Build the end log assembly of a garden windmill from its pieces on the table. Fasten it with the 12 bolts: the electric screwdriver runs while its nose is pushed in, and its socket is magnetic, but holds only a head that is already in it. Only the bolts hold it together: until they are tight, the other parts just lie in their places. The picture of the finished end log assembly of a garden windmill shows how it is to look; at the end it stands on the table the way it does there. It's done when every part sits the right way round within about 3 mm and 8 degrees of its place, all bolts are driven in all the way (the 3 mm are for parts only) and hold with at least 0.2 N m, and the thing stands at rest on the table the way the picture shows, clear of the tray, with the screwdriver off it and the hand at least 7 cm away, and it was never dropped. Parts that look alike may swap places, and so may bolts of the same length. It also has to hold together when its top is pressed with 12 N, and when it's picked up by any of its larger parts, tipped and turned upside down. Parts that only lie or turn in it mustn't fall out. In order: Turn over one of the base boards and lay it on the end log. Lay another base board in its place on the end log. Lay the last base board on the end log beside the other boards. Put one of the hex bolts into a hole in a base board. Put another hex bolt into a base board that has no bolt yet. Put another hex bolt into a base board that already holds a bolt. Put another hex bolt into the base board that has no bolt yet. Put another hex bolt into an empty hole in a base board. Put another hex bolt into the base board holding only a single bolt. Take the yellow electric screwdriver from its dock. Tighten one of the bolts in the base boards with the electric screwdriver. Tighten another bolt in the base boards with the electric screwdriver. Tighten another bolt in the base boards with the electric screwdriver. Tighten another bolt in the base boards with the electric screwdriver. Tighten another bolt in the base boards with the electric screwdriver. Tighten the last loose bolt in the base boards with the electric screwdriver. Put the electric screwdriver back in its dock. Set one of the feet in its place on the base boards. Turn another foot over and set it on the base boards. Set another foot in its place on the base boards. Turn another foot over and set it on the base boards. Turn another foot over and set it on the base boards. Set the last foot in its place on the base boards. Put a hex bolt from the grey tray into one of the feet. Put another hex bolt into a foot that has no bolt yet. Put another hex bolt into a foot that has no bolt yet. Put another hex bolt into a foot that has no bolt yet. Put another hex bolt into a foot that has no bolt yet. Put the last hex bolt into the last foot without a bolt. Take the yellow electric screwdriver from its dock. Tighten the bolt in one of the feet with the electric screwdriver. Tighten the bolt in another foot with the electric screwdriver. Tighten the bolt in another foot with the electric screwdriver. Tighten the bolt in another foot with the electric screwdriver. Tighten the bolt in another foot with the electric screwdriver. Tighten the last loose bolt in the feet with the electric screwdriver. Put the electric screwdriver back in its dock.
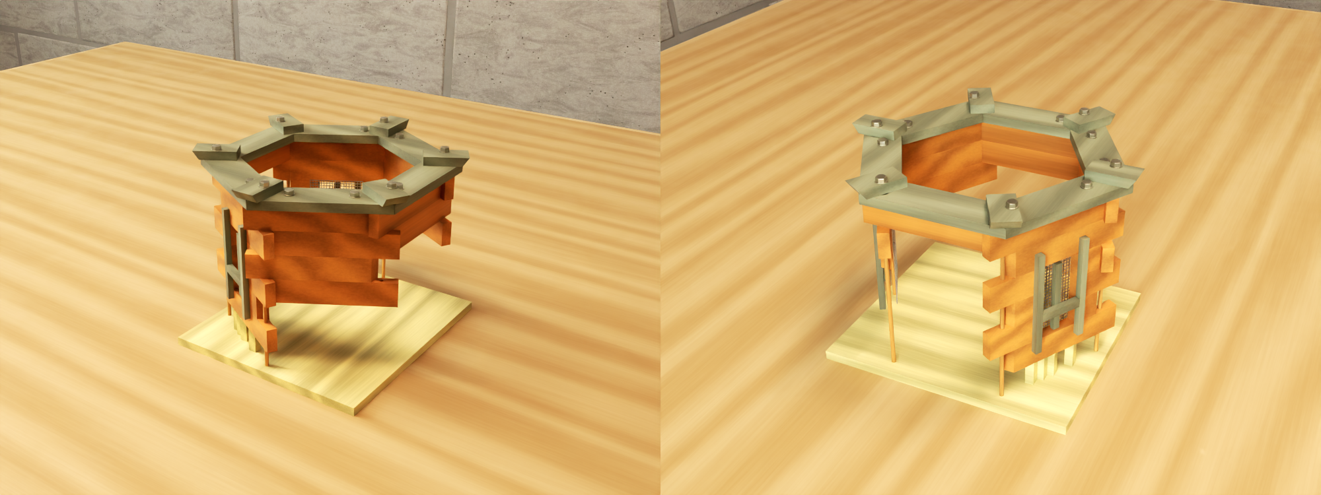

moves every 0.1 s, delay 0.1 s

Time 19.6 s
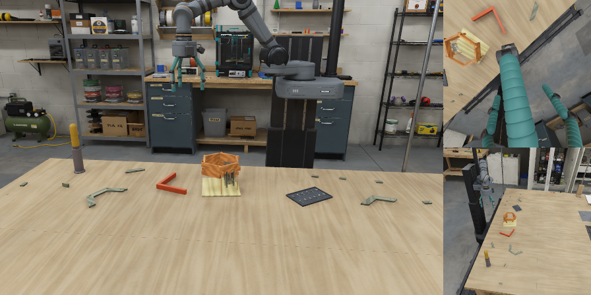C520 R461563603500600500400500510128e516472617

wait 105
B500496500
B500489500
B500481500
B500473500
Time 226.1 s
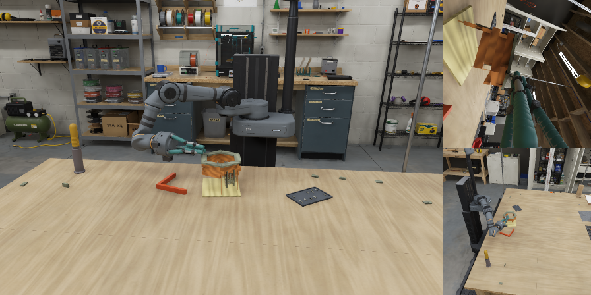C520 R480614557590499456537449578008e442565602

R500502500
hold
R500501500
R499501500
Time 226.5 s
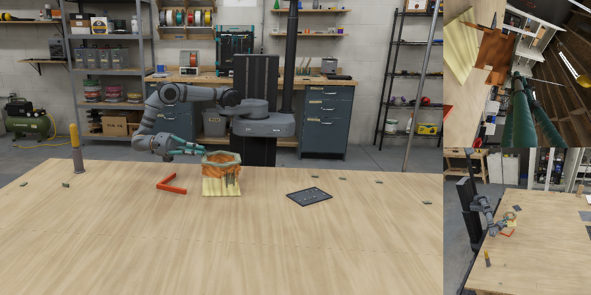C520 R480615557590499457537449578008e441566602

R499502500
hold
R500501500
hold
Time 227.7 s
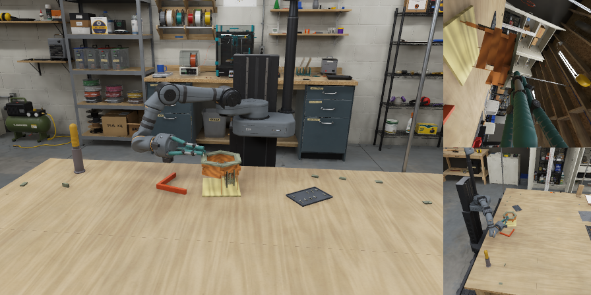C520 R479615557590497456537450578008e441567602

R500500500
hold
hold
hold
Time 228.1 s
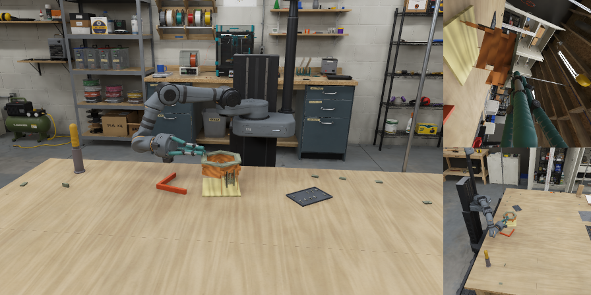C520 R480615557590497456537450578008e441567602

hold
hold
hold
hold
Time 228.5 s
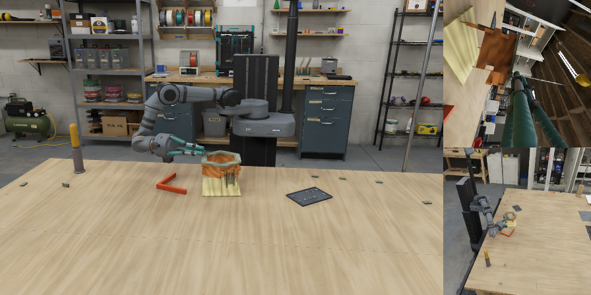C520 R480615557590497456537450578008e441567602

hold
R501500500501500501500
R500500500501499501500
R500499500
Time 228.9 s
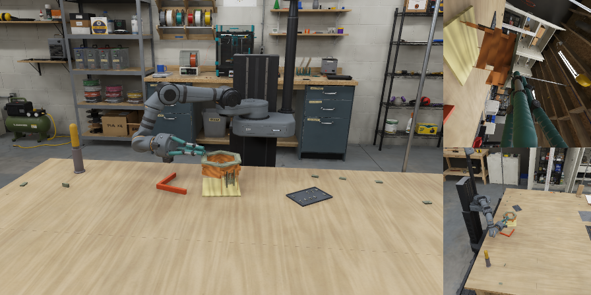C520 R480615557590498456537449578008e441567602

hold
R501499500
hold
R501500500500500501500
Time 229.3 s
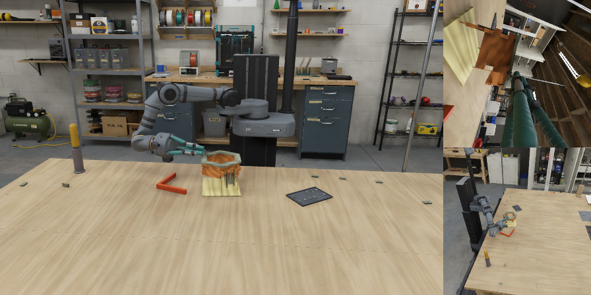C520 R480615557590499457536449578008e441566602

R500501500
R500502500
hold
R500502500
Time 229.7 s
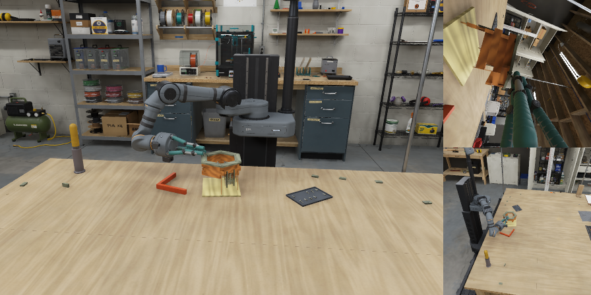C520 R480615557590499457537449578008e442566602

hold
hold
R500503501
hold
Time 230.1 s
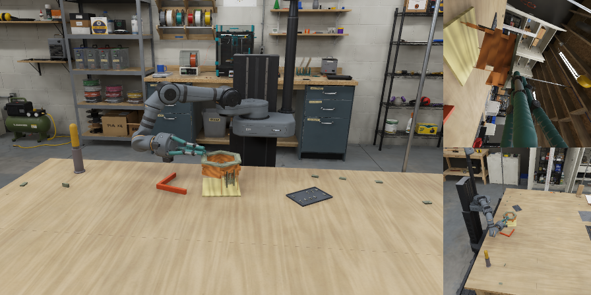C520 R480615557590499457537449578008e441567602

hold
R500504501
hold
R501505501
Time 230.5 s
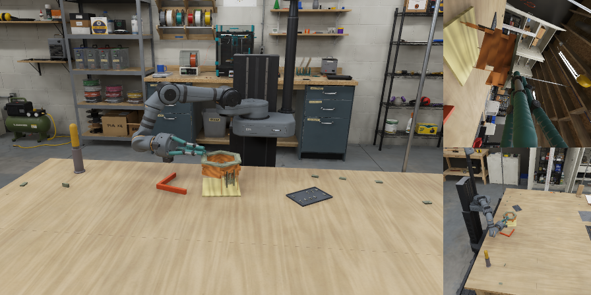C520 R480615557590498457537449578008e441567602

R500500500500500500500
hold
hold
hold
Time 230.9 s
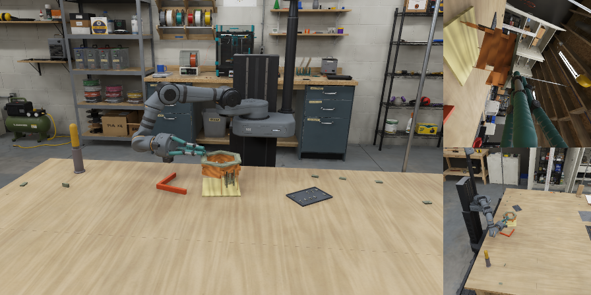C520 R480616557590498456537449578008e441567602

hold
hold
hold
hold
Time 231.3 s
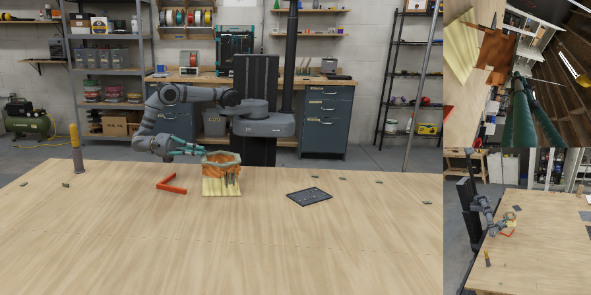C520 R480615557590498456537449578008e441567602

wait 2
R500500501501500501500
R501499501
hold
R501499500
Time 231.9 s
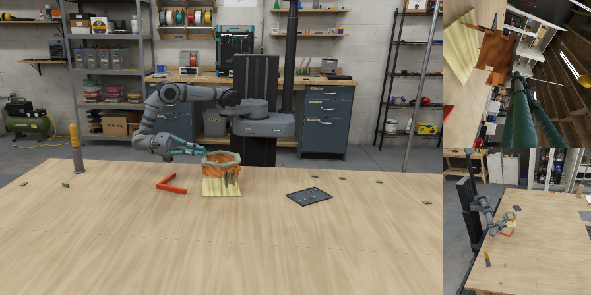C520 R480615557590499456537449578008e441566602

hold
R500500499
R500501499
R500502500
hold
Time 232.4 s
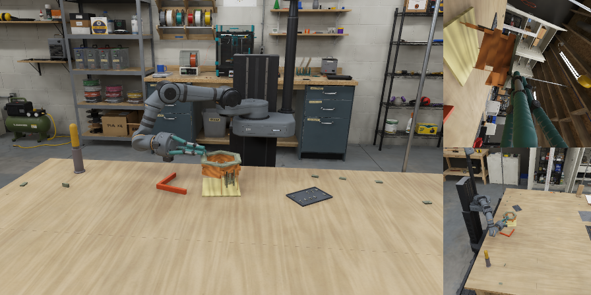C520 R480615557590499457537449578008e442566602

hold
R500502500
hold
R500503500
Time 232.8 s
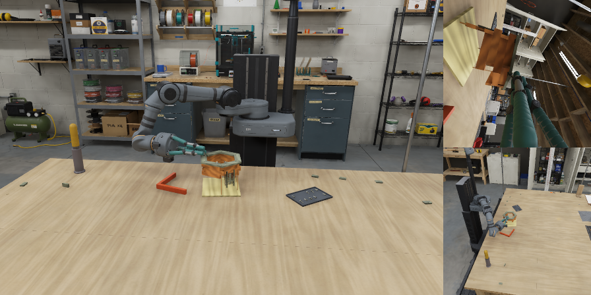C520 R480615557590499456537449578008e441566602

hold
hold
R500504500
hold
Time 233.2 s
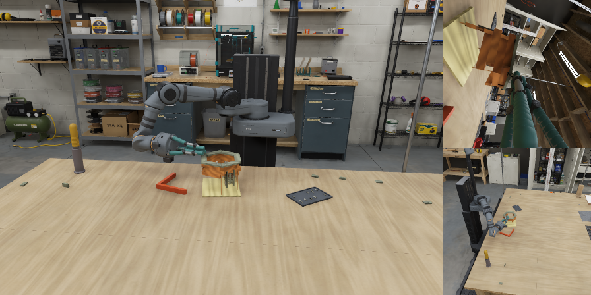C520 R480615557590498456537449578008e441567602

R500500499500500500500
R500501500500500501500
hold
hold
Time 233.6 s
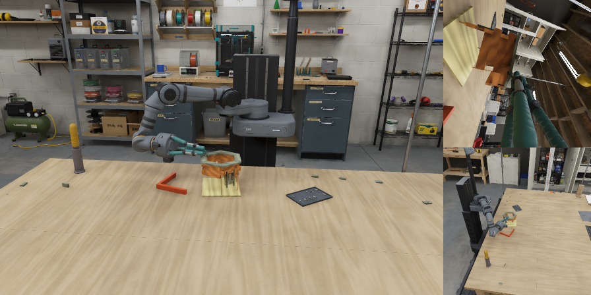C520 R480615557590498456537449578008e441566602

hold
hold
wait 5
R500500500
R500499500
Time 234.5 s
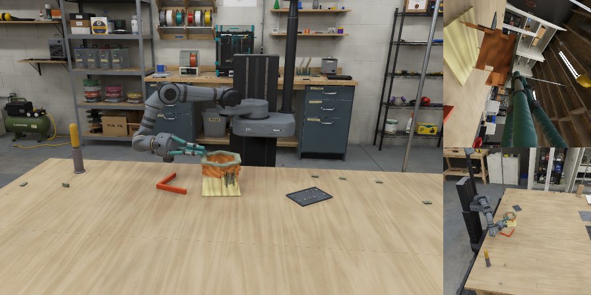C520 R480615557590498456537449578008e441566602

R499499500
R498499500500499500500
R498500500
R499501500
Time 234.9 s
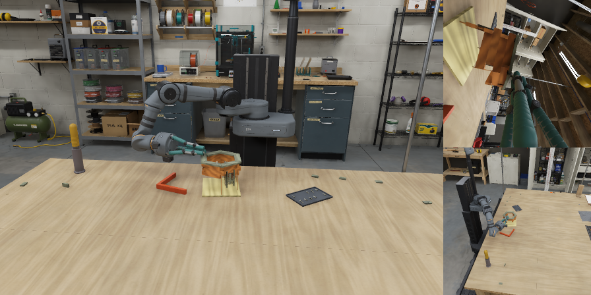C520 R480615557590499457537449578008e441566602

hold
R500501500
hold
R499501500
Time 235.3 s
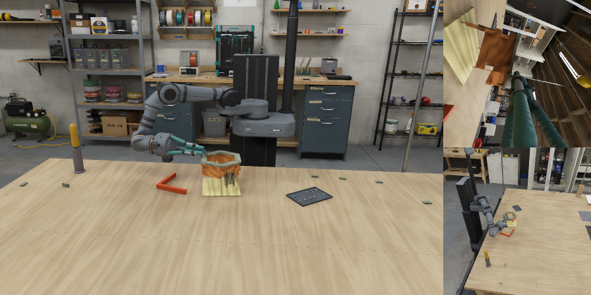C520 R480615557590499457536449578008e441567602

R500502500
R500502500
hold
R500503500
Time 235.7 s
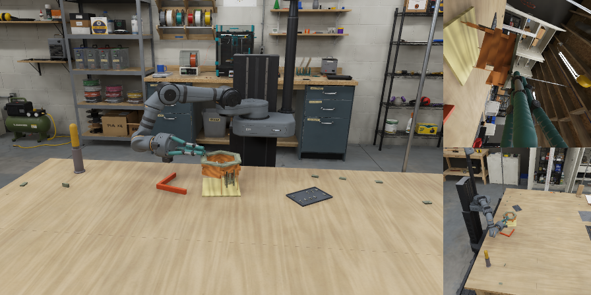C520 R479615557590498457536449578008e441567602

hold
hold
R500504500
R500505500
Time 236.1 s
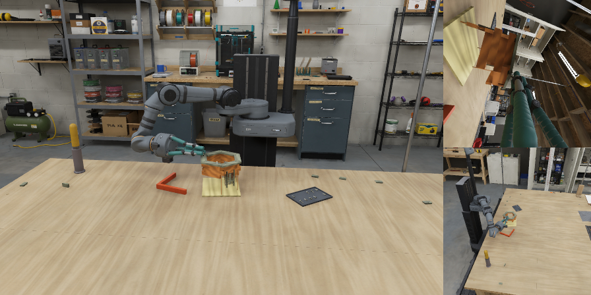C520 R479615557590498457536449578008e441568602

R500500499500500500500
R500500500501500501500
hold
R500501500
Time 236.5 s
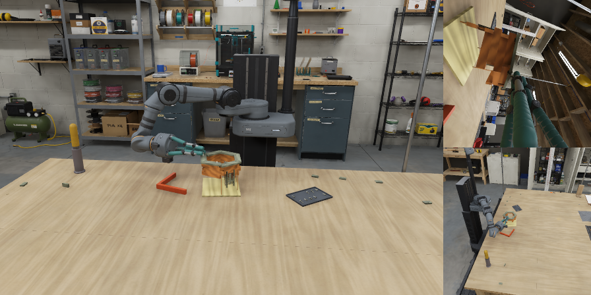C520 R479615557590498457536449578008e441567602

hold
hold
hold
hold
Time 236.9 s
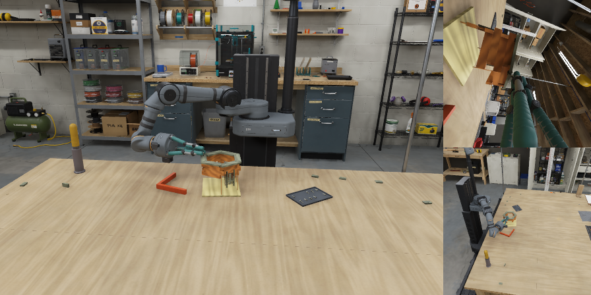C520 R479615557590498457536449578008e441567602

hold
hold
R500501500500500501500
R500500500
R500499500
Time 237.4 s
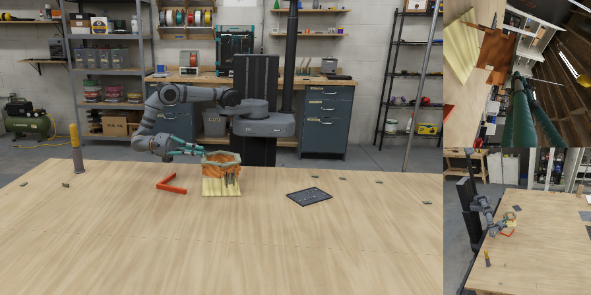C520 R479615557590499457537449578008e441567602

R501499499
R501499499
R501500499499500500500
R501500500
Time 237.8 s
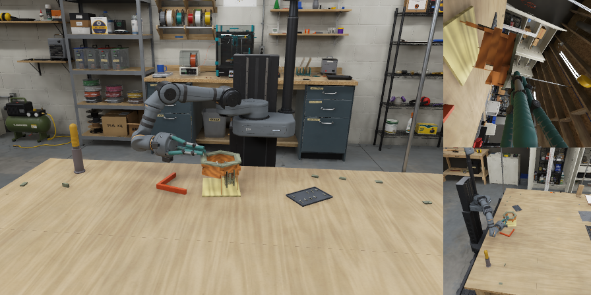C520 R480615556590499457537449578008e442566602

hold
R500501501
R500502500
R499502500
R500502500
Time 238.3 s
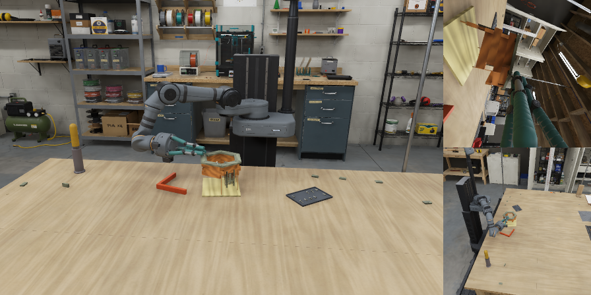C520 R480615556590499457537450578008e441567602

R500503500
hold
R500504500
hold
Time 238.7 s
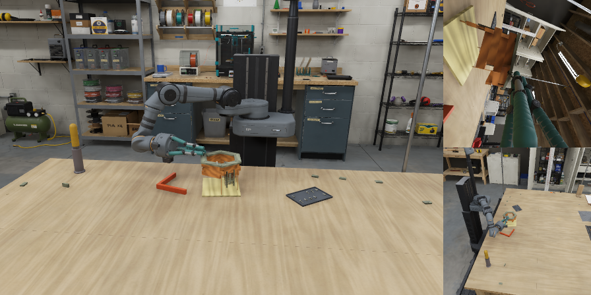C520 R480615556590498457537450578008e441567602

R500500499500500500500
R500501500501500501500
hold
hold
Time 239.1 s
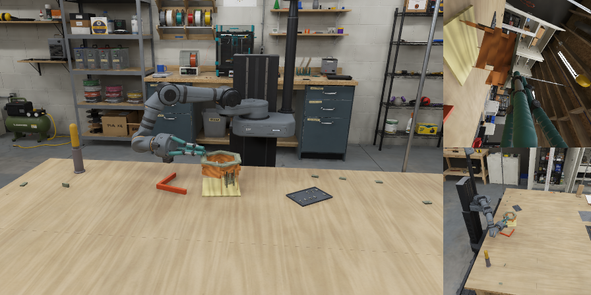C520 R480615556590498456537449578008e441567602

hold
R500501500
hold
hold
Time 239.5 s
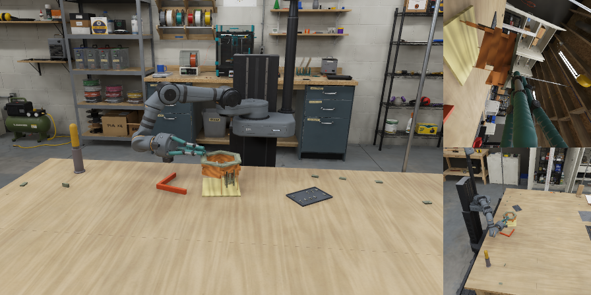C520 R480615556590498456537449578008e441567602

hold
hold
hold
R500500501500500501500
R500499501
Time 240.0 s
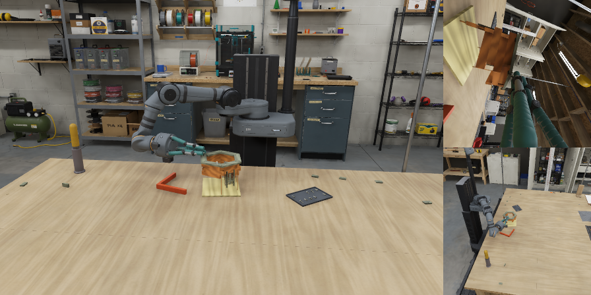C520 R480615556590498456537449578008e441567602

R500498502
R501499502
hold
R500501500
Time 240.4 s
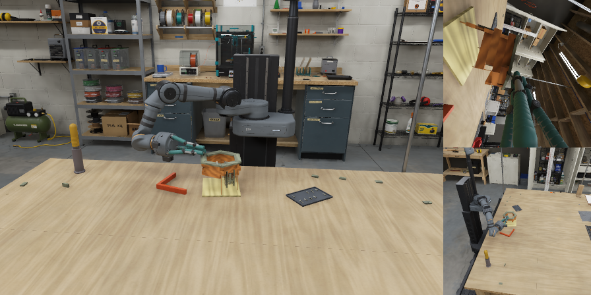C520 R480615557590499456537450578008e441565602

R500502500
hold
R500501500
R500502500
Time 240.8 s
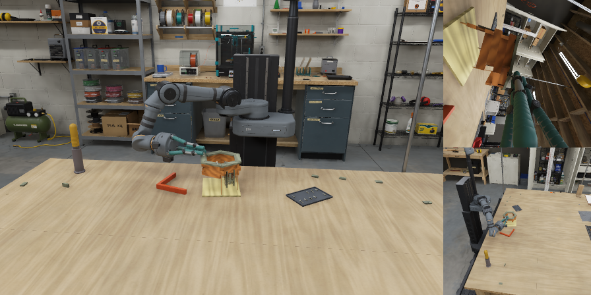C520 R480615557590499456537450578008e441566602

hold
hold
R500503500
hold
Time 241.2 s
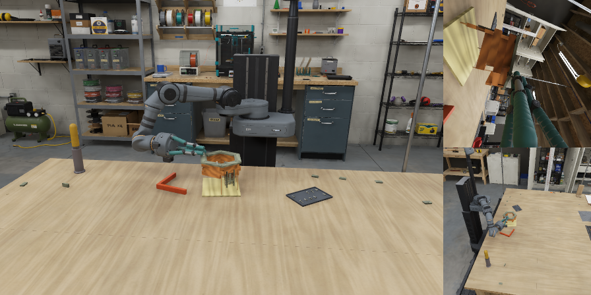C520 R480615557590498456537450578008e441566602

hold
R501504500
hold
hold
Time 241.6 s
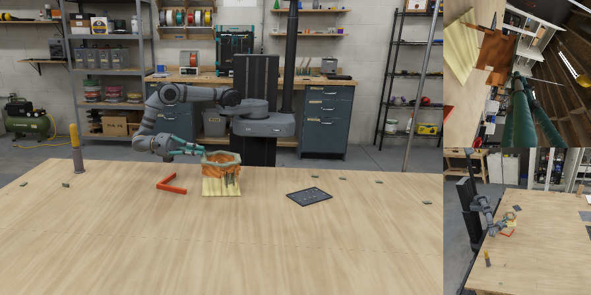C520 R480615557590498456537450578008e441567602

R500501500
hold
hold
R500501500500500500500
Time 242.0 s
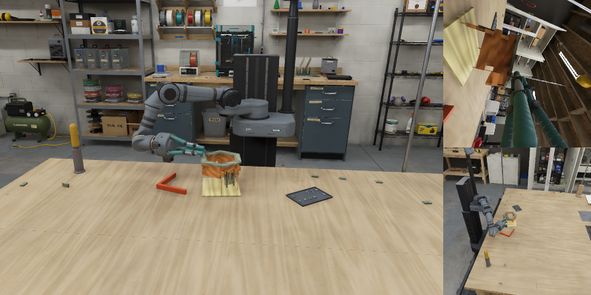C520 R480615557590499456537450578008e441566602

hold
hold
hold
hold
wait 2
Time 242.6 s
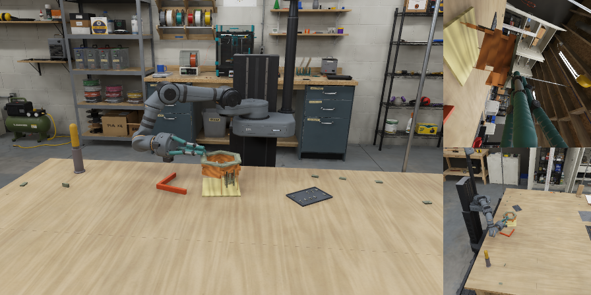C520 R480615557590498456537450578008e441566602

R500500500
hold
R499499499
R498498498
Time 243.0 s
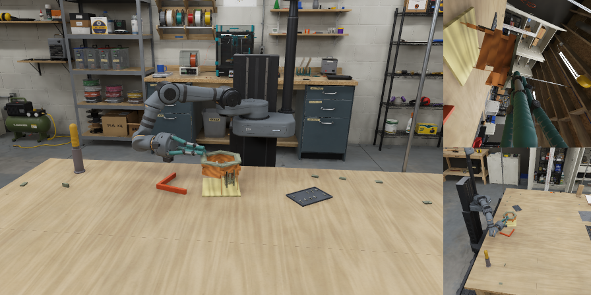C520 R480615557590499456537450578008e441566602

R498499498
hold
R499501500
R500502500
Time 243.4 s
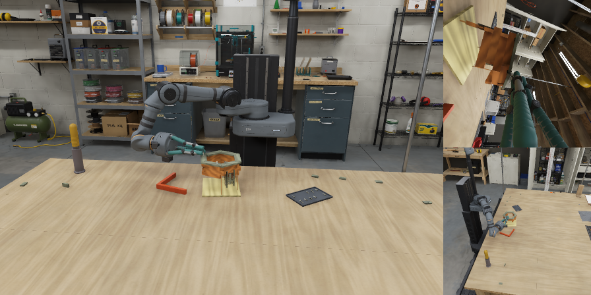C520 R479615557590499456537450578008e441566602

R500502500
hold
R500501501
R500502501
